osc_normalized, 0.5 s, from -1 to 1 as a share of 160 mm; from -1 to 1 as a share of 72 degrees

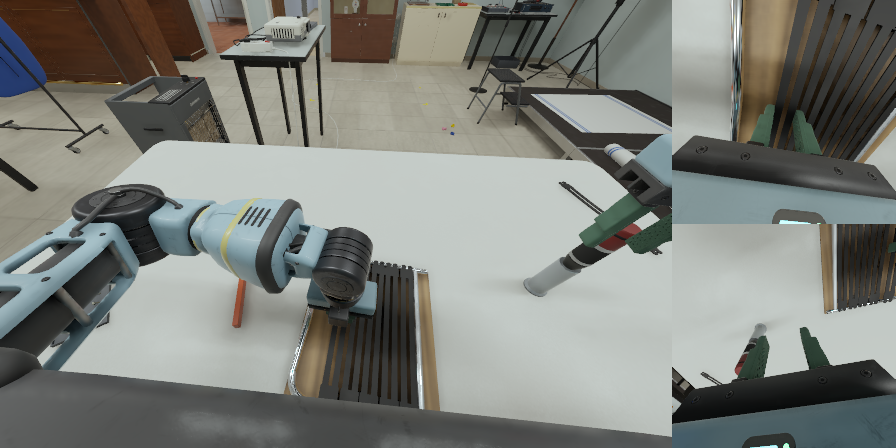R 399 -328 286, 0 1 -100, 9 100 1, 44. L 359 9 41, 0 0 -100, -9 -100 0, 27. Base. Head 5 50. Camera 204 7 509, 64 5 -76, 8 -100 0

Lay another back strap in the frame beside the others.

[0.000, 0.000, 0.000, 0.000, 0.000, 0.000, 0.20, 0.001, -0.009, -0.035, 0.000, 0.000, -0.007, 0.61, 0.000, 0.000, 0.000, 0.000, 0.000]
